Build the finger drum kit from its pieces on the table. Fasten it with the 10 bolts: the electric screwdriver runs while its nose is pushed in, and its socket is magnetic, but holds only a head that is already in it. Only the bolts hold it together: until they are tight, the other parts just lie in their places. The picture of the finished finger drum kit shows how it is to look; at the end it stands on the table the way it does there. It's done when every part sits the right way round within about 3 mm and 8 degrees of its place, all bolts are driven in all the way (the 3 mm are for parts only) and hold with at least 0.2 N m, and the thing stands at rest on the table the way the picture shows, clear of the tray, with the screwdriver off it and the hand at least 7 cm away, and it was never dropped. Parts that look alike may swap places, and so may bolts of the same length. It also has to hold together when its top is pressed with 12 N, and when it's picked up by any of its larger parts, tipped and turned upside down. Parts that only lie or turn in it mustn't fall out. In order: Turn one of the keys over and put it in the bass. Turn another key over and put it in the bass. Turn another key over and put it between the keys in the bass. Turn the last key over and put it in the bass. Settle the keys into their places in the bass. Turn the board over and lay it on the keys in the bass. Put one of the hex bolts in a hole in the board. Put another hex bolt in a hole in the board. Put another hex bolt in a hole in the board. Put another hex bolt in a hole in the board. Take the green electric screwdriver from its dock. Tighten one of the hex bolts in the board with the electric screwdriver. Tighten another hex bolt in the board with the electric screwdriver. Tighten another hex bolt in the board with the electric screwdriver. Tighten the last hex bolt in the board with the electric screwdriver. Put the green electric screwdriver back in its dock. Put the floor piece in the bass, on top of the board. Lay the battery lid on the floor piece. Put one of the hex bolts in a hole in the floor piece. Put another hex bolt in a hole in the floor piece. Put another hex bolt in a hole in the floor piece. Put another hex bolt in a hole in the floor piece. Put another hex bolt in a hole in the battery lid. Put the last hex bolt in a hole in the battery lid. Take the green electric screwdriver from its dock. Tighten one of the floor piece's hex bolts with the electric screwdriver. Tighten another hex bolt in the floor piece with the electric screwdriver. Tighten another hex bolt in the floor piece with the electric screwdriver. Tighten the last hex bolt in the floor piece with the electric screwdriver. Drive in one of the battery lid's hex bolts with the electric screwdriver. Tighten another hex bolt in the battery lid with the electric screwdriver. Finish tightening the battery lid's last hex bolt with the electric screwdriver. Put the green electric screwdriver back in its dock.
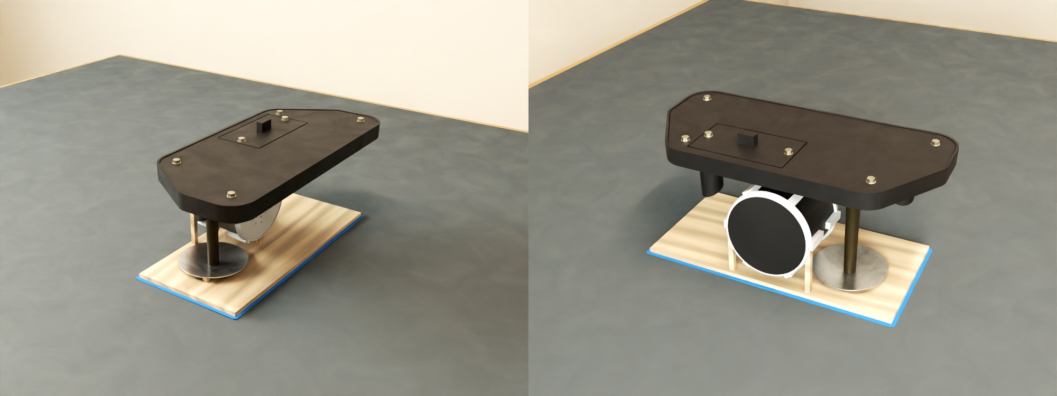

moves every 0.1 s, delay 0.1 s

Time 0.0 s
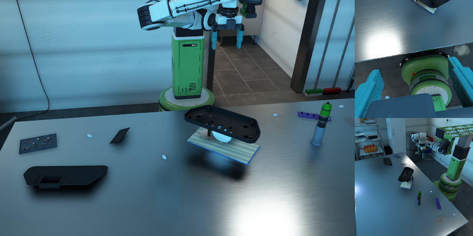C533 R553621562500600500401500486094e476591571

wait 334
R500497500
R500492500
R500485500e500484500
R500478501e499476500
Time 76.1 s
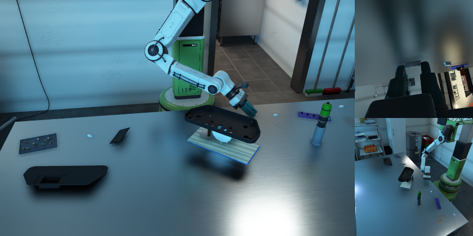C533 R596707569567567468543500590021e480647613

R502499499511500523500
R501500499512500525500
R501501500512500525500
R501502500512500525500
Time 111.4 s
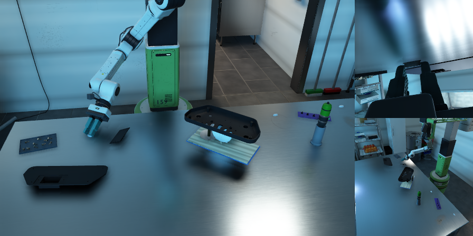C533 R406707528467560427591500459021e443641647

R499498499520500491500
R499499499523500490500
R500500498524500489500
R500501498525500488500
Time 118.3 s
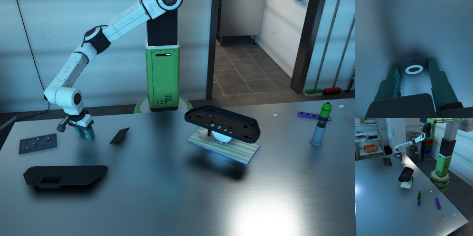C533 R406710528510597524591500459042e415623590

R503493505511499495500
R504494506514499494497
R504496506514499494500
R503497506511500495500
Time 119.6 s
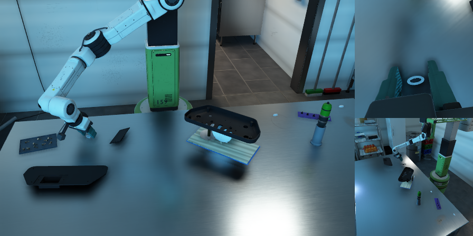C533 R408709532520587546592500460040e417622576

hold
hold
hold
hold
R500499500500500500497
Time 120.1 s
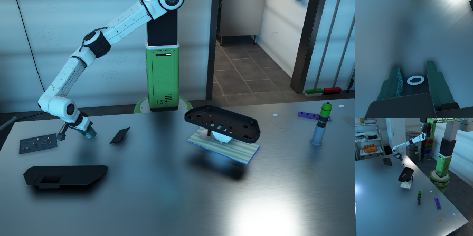C533 R408709532520587546592500460037e417622576

hold
R500500500500500500497
hold
R500500500500500500497
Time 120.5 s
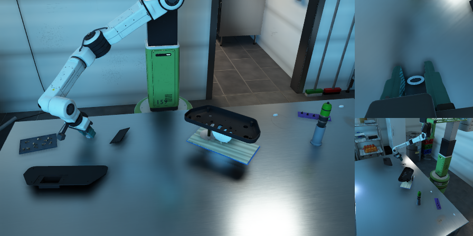C533 R408709531520587546592500460031e417622576

hold
R500499500500500500497
hold
R500500501500500500497
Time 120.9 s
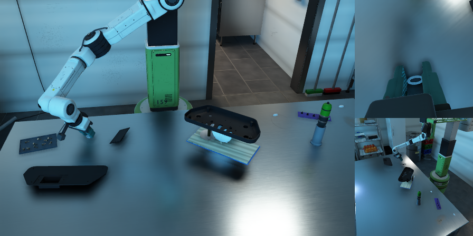C533 R408709531520587546592500460024e417622576

hold
hold
R500500500500500500497
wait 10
R501496500
R501490500
R504483499499498499500
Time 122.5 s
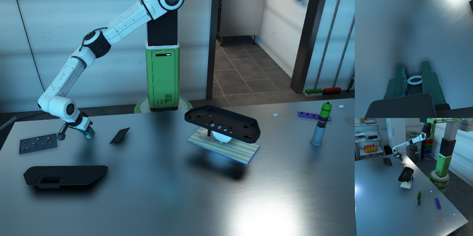C533 R408708531520587546592500460024e417621577

R509478498498495497500
R519478497495489494500
R528481496493483490500e497501515
R534484494491478487500
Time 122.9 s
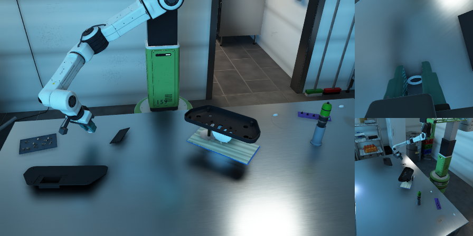C533 R415698530520588543596490475024e414620582

R536486493490476486500
R535488494489476487500
R534489493489476487500
R532490493489475487500
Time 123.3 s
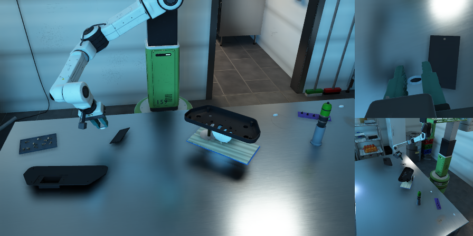C533 R428693528522590537596473508024e414620586

R531490493488475488500
R530490493488475488500
R529491492488475489500
R529492492488475490500e503506499
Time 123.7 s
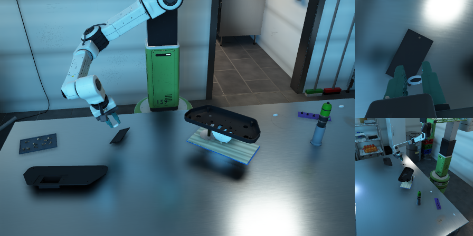C533 R441689525526592531580462547024e414621587

R528492492488475490500
R527492492488475490500
R527492492487474491500
R528493492487474492500
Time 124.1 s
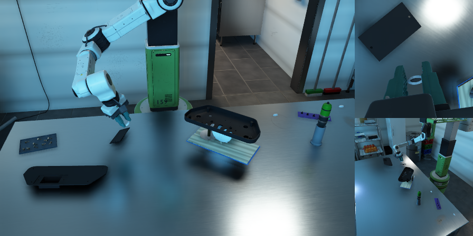C533 R453686521528593524550464579024e415623586

R528493492487475492500
R528493492487475492500
R528493491486474493500e505505494
R528493491486474494500
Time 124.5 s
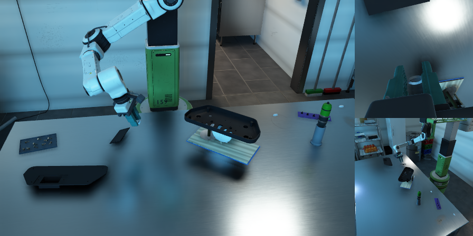C533 R465683518531594517513478597024e416624583

R528493491486474494500
R528493492486474495500
R529493492486474495500
R529493492486475496500e505504489
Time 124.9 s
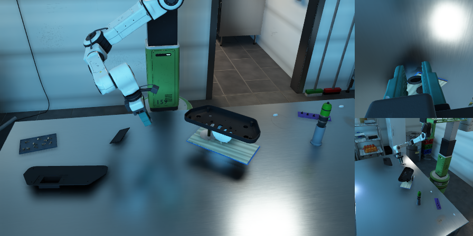C533 R477680514533594510473499596024e418624579

R529493492486475496500
R529493491485474496500
R530492491485474497500
R530493492485474498500
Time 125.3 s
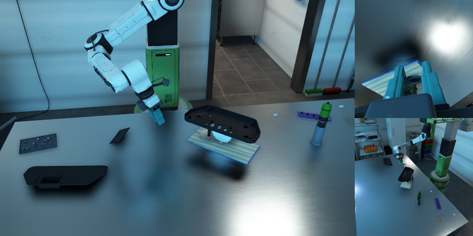C533 R489677510536593503440520577024e420625574

R531493493485474499500
R531493494485475499500e508501484
R532493493484475499500
R532493493484474500500
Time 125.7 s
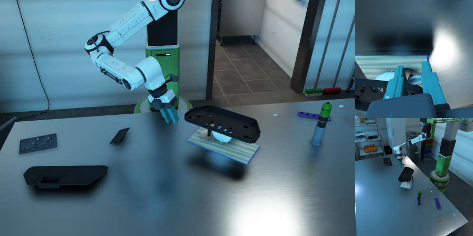C533 R504674507538593495415536539024e423625566

R532493493484474500500
R533493494485475501500
R534493495484475501500e513497477
R535493494484475502500
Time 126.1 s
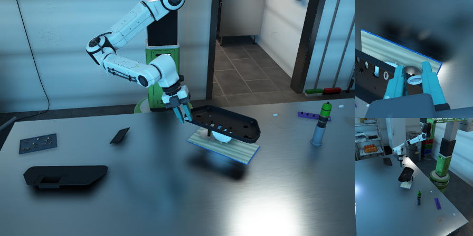C533 R517672504539592490408539501024e427622557

R535494494484475502500
R536494494484475503500e517493473
R537493495483475503500
R539493495483476504500
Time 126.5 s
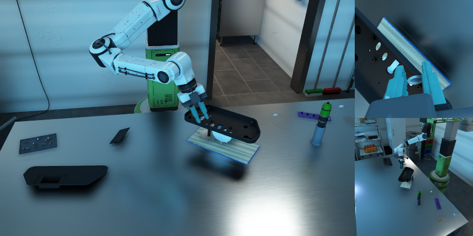C533 R534669501541589482416529454024e434619545

R540494495483476505500e525490469
R540495495484477505500
R538496495485478505500
R531502496488482504500
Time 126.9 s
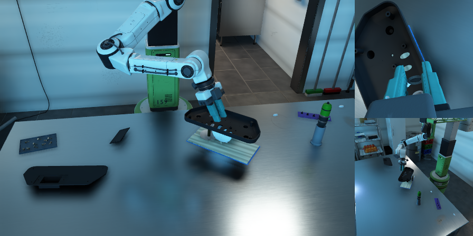C533 R549667500541588476433511426024e445614532

R522511498492488503500
R512515498496494501500
R505514500498498500500
R501510500e502500500
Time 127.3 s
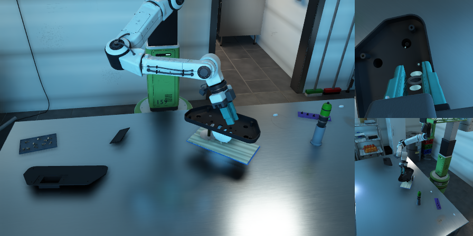C533 R557672498542587473446501416024e451615529

hold
hold
hold
hold
